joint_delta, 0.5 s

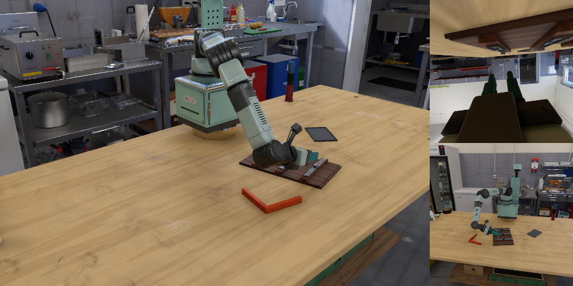R joints 35 82 23 68 40 77 32, 522 -38 86, -2 95 -30, -99 -5 -10, 26. Camera 1220 -1065 647, -69 60 -40, 66 75 0

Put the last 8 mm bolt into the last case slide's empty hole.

R406399449526350420387500
